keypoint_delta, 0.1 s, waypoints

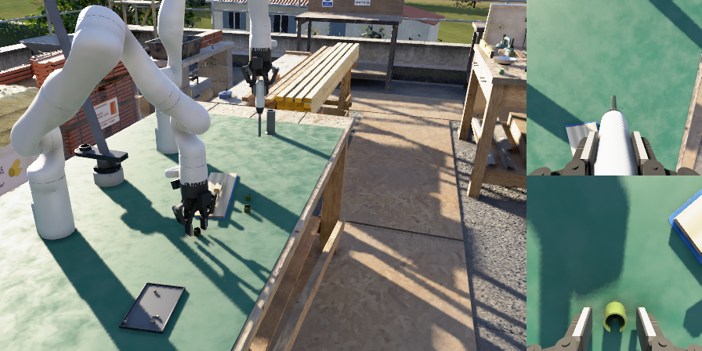R -179 670 1114, 0 100 0, 72 0 70, 42. L -6 411 1616, 1 100 0, 97 0 -22, 32. Camera 702, 0 42 91, 100 -1 0

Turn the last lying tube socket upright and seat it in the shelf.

R500498500530499529470499471 L500499500469501506531500492
